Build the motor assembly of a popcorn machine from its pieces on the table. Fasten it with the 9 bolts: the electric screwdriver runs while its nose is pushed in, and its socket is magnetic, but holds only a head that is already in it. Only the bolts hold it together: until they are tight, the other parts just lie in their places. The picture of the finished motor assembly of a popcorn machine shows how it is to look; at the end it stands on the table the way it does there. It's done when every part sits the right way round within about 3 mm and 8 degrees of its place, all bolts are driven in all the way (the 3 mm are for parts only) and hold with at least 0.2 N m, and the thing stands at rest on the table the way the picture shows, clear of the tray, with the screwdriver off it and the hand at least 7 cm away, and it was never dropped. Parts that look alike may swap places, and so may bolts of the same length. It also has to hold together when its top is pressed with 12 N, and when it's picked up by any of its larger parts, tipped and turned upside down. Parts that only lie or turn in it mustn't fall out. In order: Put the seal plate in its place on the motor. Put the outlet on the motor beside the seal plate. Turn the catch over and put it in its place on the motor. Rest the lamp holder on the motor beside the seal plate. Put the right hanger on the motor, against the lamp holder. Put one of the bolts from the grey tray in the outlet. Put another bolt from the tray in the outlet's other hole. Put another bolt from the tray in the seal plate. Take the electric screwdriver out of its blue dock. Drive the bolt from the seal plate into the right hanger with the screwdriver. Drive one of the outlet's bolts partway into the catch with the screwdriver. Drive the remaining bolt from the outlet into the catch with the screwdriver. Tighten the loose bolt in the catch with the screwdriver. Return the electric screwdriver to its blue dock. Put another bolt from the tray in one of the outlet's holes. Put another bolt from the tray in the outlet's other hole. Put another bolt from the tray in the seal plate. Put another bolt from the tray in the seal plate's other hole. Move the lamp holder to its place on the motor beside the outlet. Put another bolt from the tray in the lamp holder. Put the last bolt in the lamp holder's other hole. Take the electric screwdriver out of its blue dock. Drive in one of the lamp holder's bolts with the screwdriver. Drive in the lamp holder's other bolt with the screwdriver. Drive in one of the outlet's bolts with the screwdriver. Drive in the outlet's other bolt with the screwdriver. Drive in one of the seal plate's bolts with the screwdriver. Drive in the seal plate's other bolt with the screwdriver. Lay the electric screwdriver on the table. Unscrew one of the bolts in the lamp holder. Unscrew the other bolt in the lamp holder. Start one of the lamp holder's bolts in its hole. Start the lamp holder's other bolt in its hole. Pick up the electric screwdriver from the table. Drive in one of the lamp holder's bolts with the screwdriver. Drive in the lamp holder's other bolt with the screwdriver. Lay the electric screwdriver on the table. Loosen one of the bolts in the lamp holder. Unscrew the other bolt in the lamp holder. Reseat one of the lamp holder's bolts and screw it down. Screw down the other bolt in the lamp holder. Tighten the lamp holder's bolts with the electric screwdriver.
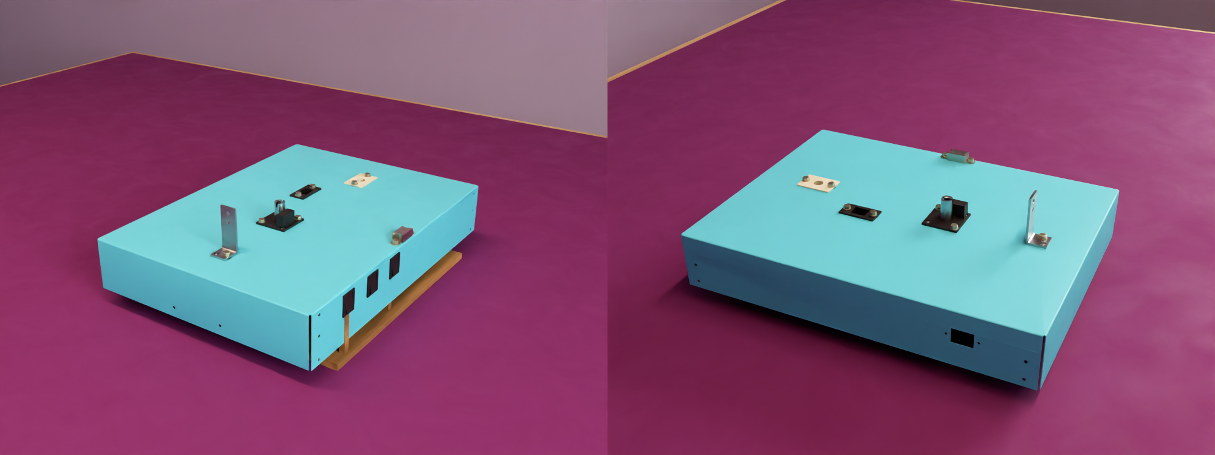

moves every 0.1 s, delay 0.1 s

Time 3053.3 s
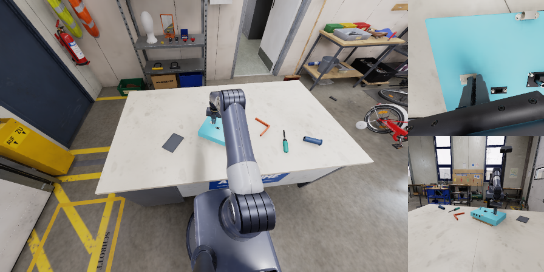C554 R513694423500600499598499479005e521588353 E494554

hold
hold
hold
hold
hold
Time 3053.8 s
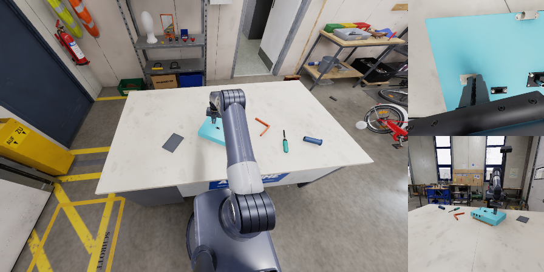C554 R513694423500600499598499479005e521588353 E494554

hold
R501500499500506500500
R501500499500523500500
R500500499500539500500
R500500499500545500500
R500500499500545500500
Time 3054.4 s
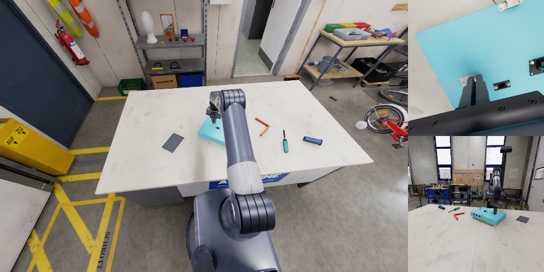C554 R513694423500600499581499441005e521588354 E494554

R501500499500545500500
R501500499500545500500
R501500499499545500500
R501500499499546500500
R501500499500545500500
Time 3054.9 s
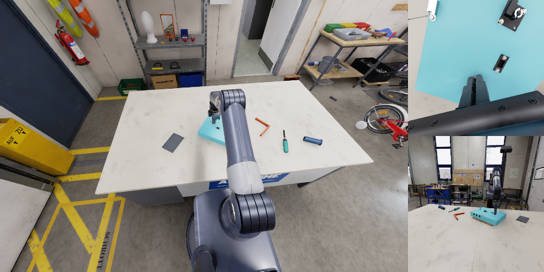C554 R513694423500600499516499401005e521588354 E494554

R501500499500546500500
R501500499500545500500
R501499498500545499500
R501500498500546500500
R501500498499545500500
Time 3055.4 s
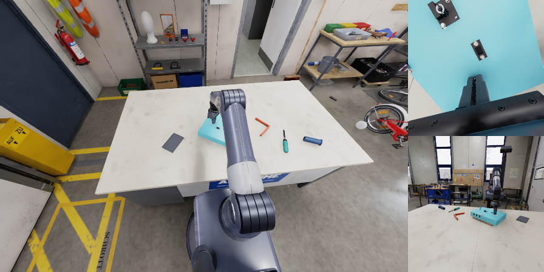C554 R513694423500600500428499430005e521587353 E494554

R500500498499545500500
R500500498499546500500
R500500498500545500500
R500499498500545500500
R500499498500545500500
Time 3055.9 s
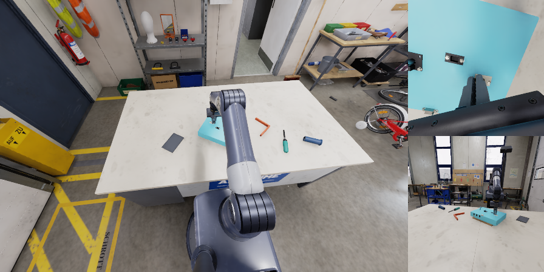C554 R517693421500600500401500510005e524586351 E494554

R500499498499545501500
R500499498499546501500
R500499499500545500500
R500500499500546500500
R500500499500540500500
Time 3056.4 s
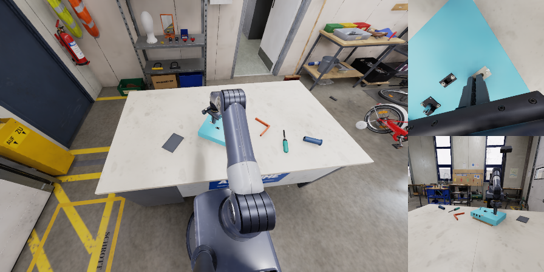C554 R517693421500600500437500577005e525586351 E494554

R500500499500522500500
hold
hold
hold
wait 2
R500500499500500500515
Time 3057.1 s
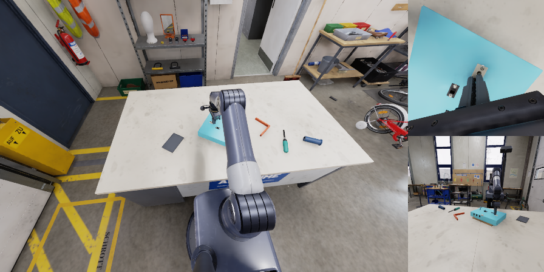C554 R513695423500600500469500595005e521587353 E494554

R500500499500500500508
hold
hold
R500498500500498501500
R500498500500481501500
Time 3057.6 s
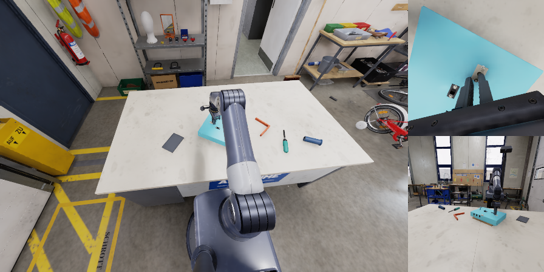C554 R513695423500600500469500595013e521588353 E494554

R501499500500461500500
R501499499500453500500
R501499499500451500500
R501499499500450500500
R500499499500450500500
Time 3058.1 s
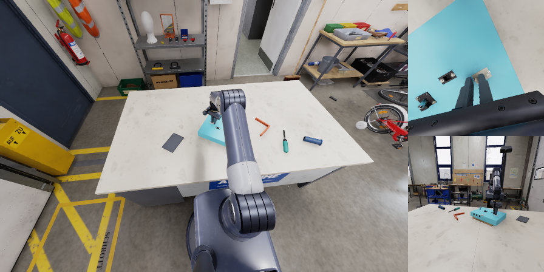C554 R513695423499600499412500547013e521588354 E494554

R500499499500450500500
R500499499500451500500
R501500499500450500500
R500500499500451500500
R500499499500450500500
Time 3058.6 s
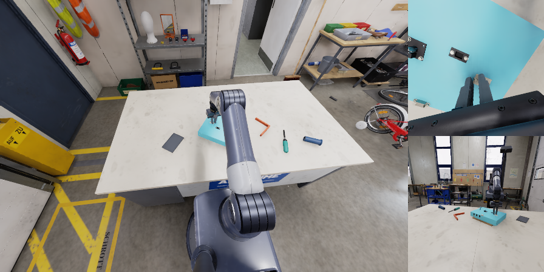C554 R513695423499600499411499455013e521588354 E494554

R500499499500450500500
R501499499500451500500
R501500499500450500500
R501499499500450501500
R501499499500450501500
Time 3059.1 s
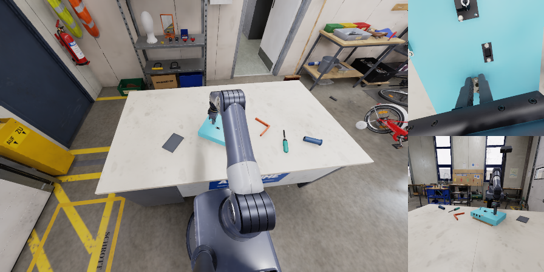C554 R513695423500600498475499403013e521588354 E494554

R501499499501450500500
R501499499501450500500
R500499499500450500500
R500499499500450500500
R500499499500451500500
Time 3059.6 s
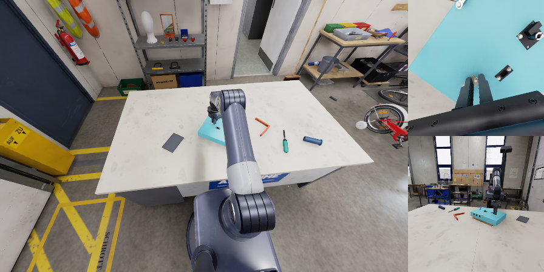C554 R513695423500600499572499430013e521588354 E494554

R500499499500453500500
R500499499500469500500
hold
R501499499500498500500
hold
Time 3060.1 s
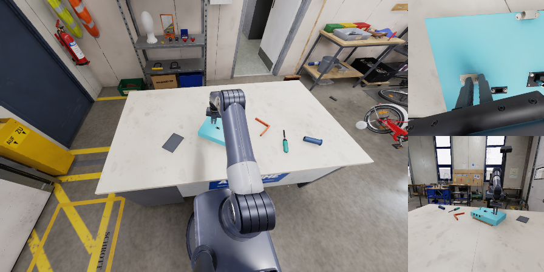C554 R513694423501600499598499479013e521588353 E494554

hold
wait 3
R500500499
R501502499
R501503500
R501502500
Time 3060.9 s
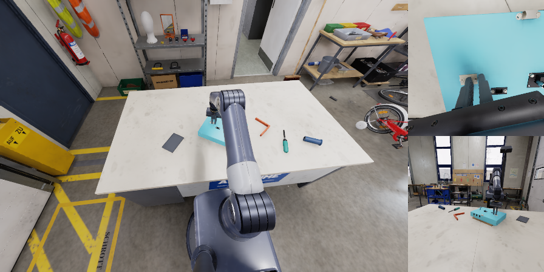C554 R513695423501600499598499479013e521588354 E494554

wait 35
R500503499
R500505499
R500508499500500499500
R500511499
R501512499499500498500
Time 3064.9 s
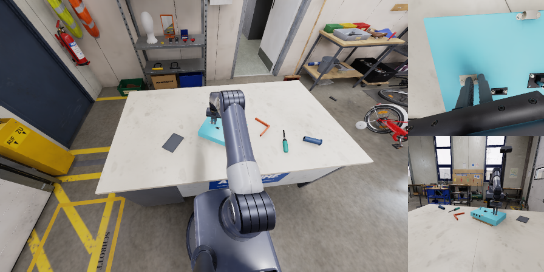C554 R513695423501600499598499479012e520589354 E494554

hold
R501512499498500499500
R501511499497500501500
R501511499497500502500
R501511499499501502500
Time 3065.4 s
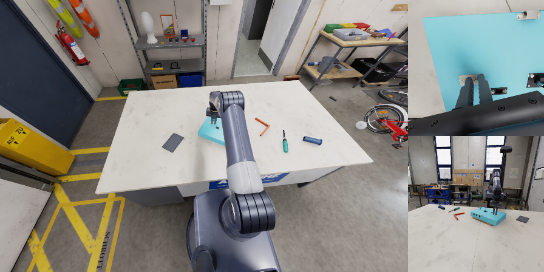C554 R513695424500600496598499480012e521590355 E494554

R501511499502501501500
R500511499503500499500
R500511499503500498500
R500511499503500497500
R500511499502500496500
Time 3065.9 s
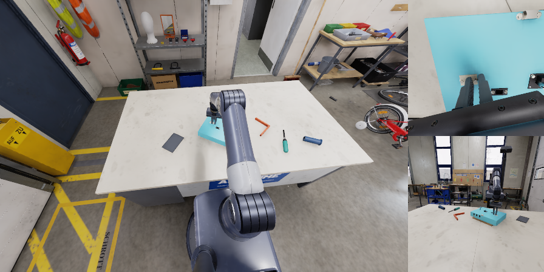C554 R513695424500600501598500479012e521588354 E494554

R500512499499500497500
R500512499497500498500
R500512499497500499500
R500512499498500500500
R501512498499501501500
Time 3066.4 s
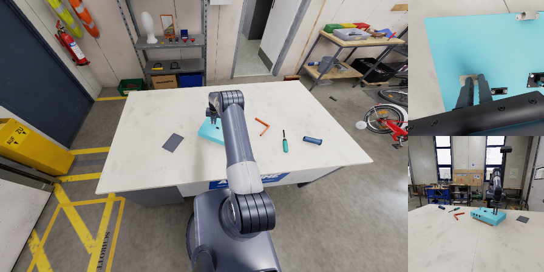C554 R513695424503600499598497479012e520589355 E494554

R501512498500501501500
R501512498500500501500
hold
hold
hold
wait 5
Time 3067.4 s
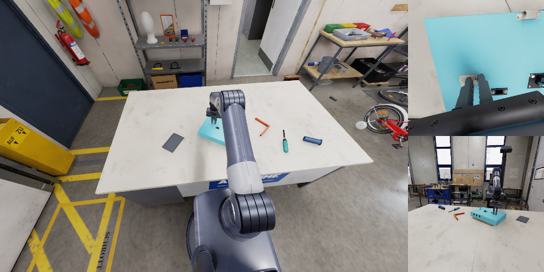C554 R513695424500600500598500479013e521589355 E494554

hold
hold
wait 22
R500509498
R500506499
R500503498
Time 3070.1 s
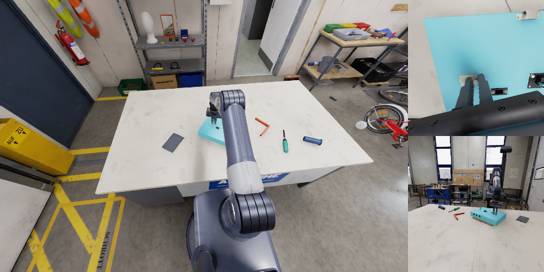C554 R513695423500600499598500479012e521588354 E494554

R501500498
R501499498500500500500
R501498498
R501497498
hold
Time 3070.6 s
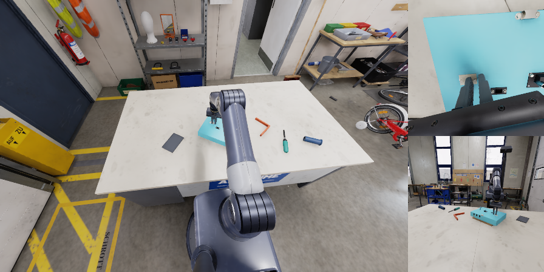C554 R513695423500600499598499479013e521588353 E494554

hold
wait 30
R499499501
hold
R499500500
hold
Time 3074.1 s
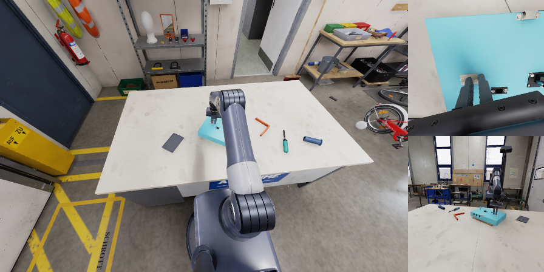C554 R513695423501600499598499479013e521588353 E494554

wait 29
R501499500
hold
hold
hold
hold
hold
hold
hold
hold
hold
hold
hold
hold
hold
hold
hold
hold
hold
hold
hold
hold
hold
hold
hold
hold
hold
hold
hold
hold
R500499499500500500487
hold
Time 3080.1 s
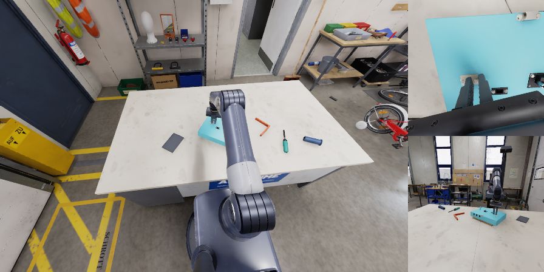C554 R513695423501600499598499479009e521588354 E494554

hold
hold
hold
hold
hold
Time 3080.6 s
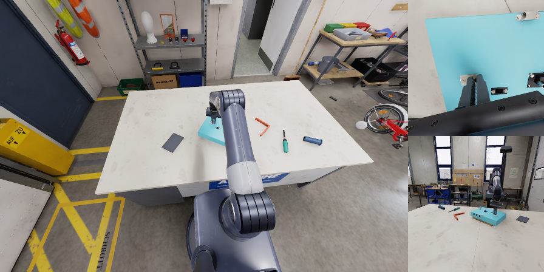C554 R513695423501600499598499479006e520588354 E494554

hold
hold
hold
hold
hold
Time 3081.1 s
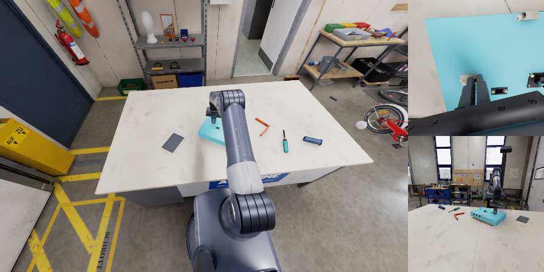C554 R513695423501600499598499479006e520588354 E494554

hold
hold
R500499499500507500500
R500499500500525500500
R500498500500540500500
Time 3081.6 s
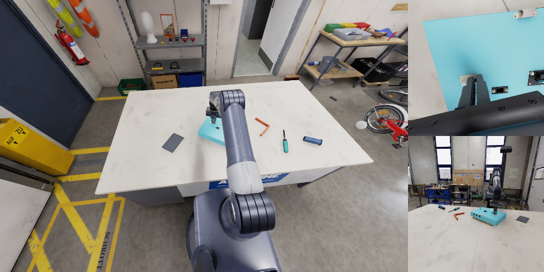C554 R513695423501600499595499470006e520588354 E494554

R500499500501546500500
R500499500501546500500
R500498500500546500500
R500498500500546500500
R500498500501546500500
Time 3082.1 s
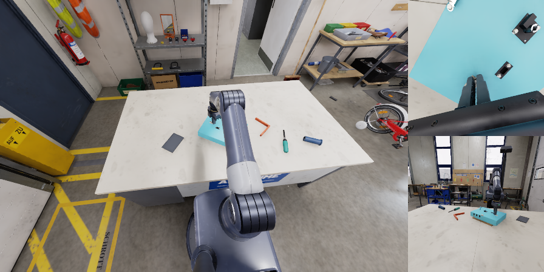C554 R513695423500600498540498408006e521589354 E494554

R500498500501546500500
R500498500500546500500
R500498500500546500500
R500499500501546500500
R500499500501545500500
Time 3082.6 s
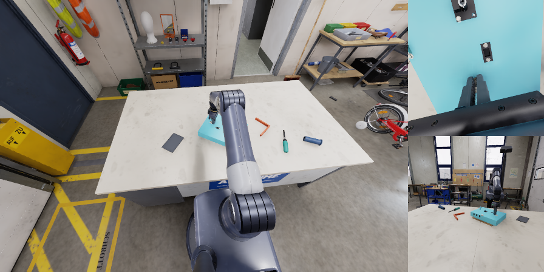C554 R513695423500600498455499411006e521588354 E494554

R500499500500545501500
R500499500500546501500
R500499500500547500500
R500499500501546500500
R500499500501546500500
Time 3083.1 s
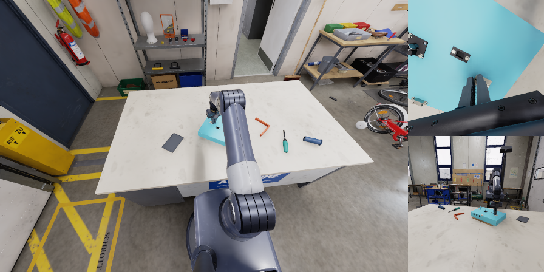C554 R513695423499600499403499477006e521588354 E494554

R500499500500545500500
R499499500500545500500
R500498500501546500500
R500499500501546501500
R500499500500546501500
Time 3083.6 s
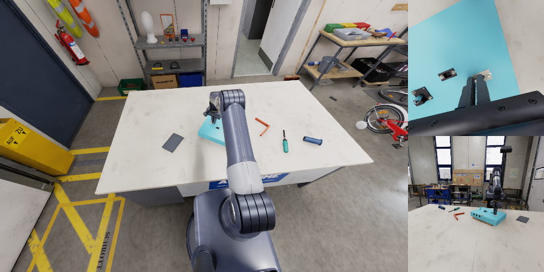C554 R513695423500600500425500566006e521588354 E494554

R500499500500546500500
R500499500501539500500
R500499500501521501500
hold
hold
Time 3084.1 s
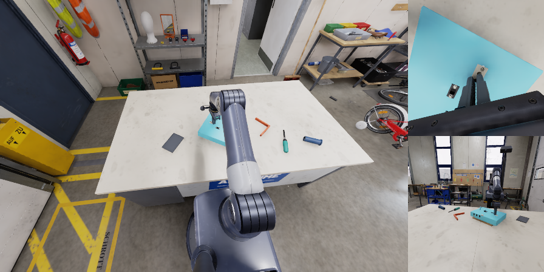C554 R513695423500600500470500595006e521588354 E494554

hold
hold
hold
hold
R500499500500499500514
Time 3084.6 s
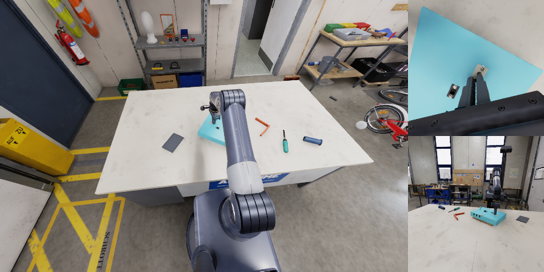C554 R513695423500600500470500595006e521588354 E494554

R500499500500499500507
hold
hold
R501500499500497500500
R501499499500479500500
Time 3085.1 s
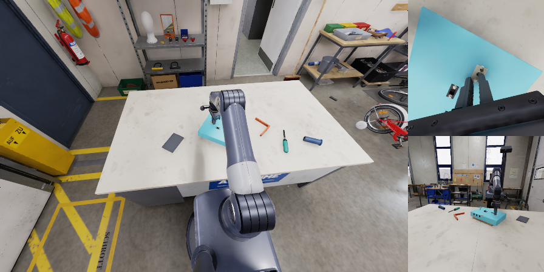C554 R513695423500600500468500595013e521588354 E494554

R501499499500460500500
R501498499500452500500
R501499499500450500500
R500499499500451500500
R500499499500451501500
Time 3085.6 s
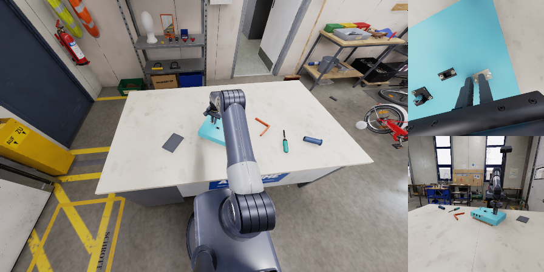C554 R513695423500600500407500536013e521588354 E494554

R500499499500451501500
R500499499500450500500
R500499499500450500500
R500499499500450500500
R501499500501451500500
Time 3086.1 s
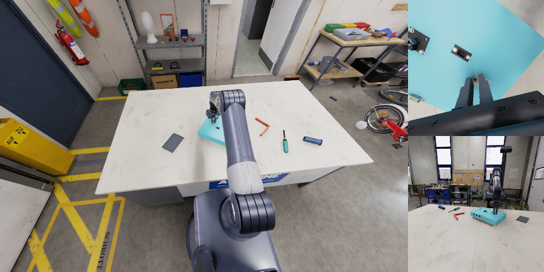C554 R513695423499600499412499453013e521588354 E494554

R501500500501450500500
R501500499500450500500
R500500499500450500500
R500499499500450500500
R500499499500450500500
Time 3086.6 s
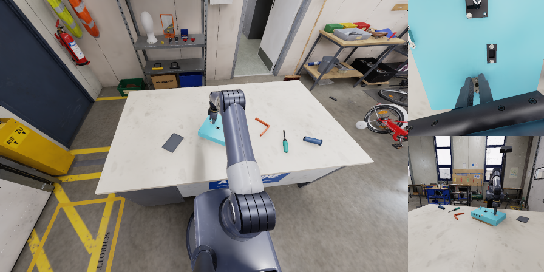C554 R513695423500600499497499400013e521588354 E494554

R501499499500451500500
R502499498500451500500
R501499499500451500500
R501499500501451500500
R500499500501450500500
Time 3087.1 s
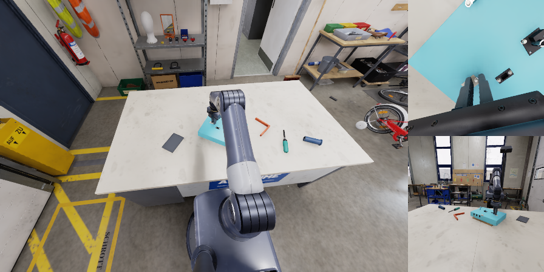C554 R513695423500600499579499439013e521588354 E494554

R500499499500454500500
R500499499500471500500
hold
hold
hold
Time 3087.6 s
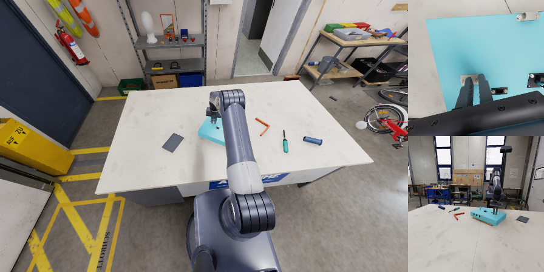C554 R513695423501600499598499479013e521588354 E494554

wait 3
R501500499
R501502498
R501503498
hold
R500502498
hold
hold
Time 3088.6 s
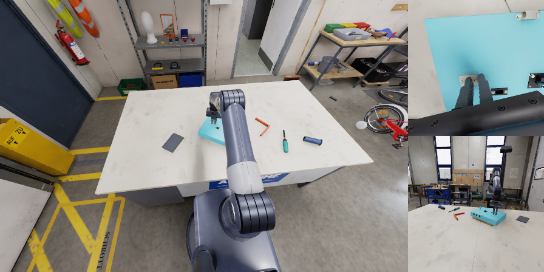C554 R513695423501600500598499479013e521588354 E494554

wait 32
R500504498
R500506498
R500508498499500499500
R501510498498500498500
R501511498
hold
R501511498497500500500
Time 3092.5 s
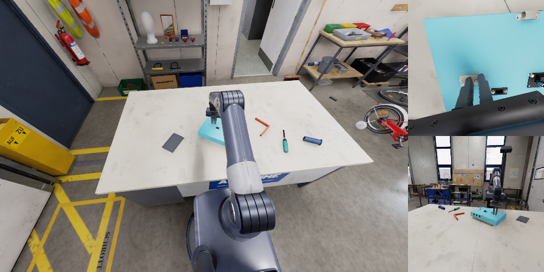C554 R513695424502600499598498479013e520589355 E494554

R500511499497500501500
R500511499498500502500
R500511499500500501500
R500511499502500500500
R500510499503500499500
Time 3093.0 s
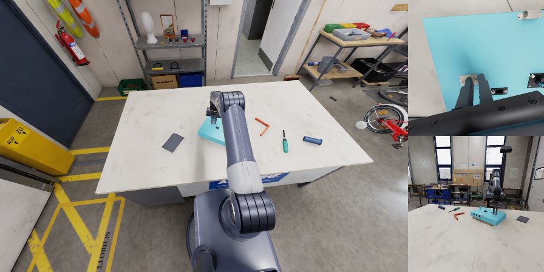C554 R513695424499600497598500479013e521590355 E494554

R500510498503500498500
R499510498503500497500
R500510498501500497500
R500510498498500497500
R500511498496500499500
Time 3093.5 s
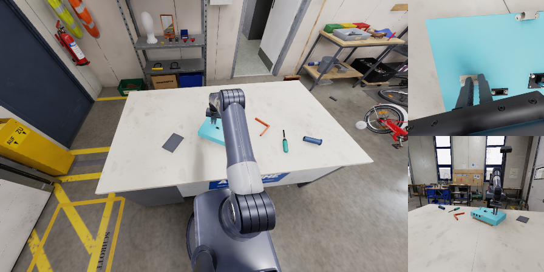C554 R513695424502600502598499479013e520587354 E494554

hold
R500511498498500501500
R500511498499500501500
R500511498500500501500
hold
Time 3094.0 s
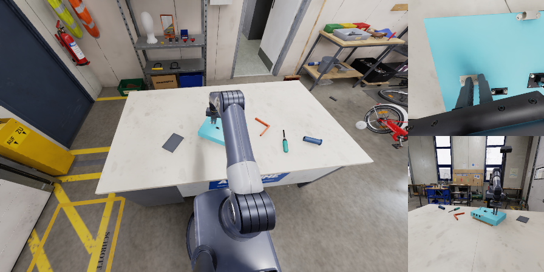C554 R513695424501600499598499479012e520589355 E494554

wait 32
R500510498
R500506498
R500503498
R500501498
R500499497500500500500
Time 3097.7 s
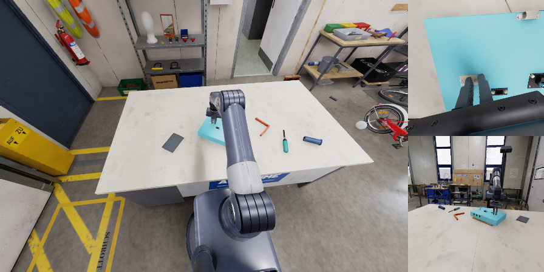C554 R513695423501600499598499479013e521588354 E494554

R500498498
R500497499
hold
hold
hold
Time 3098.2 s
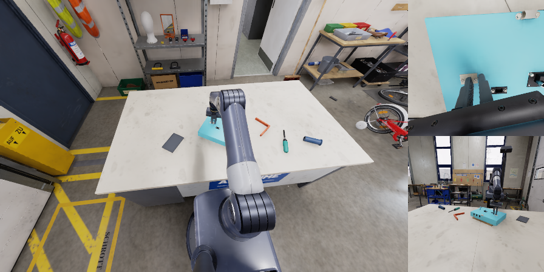C554 R513695423501600499598499479013e521587353 E494554

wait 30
R500499500
hold
hold
hold
hold
hold
hold
hold
hold
hold
hold
hold
hold
hold
hold
hold
hold
hold
hold
hold
hold
hold
hold
hold
hold
hold
hold
hold
R501499499500500500487
hold
hold
hold
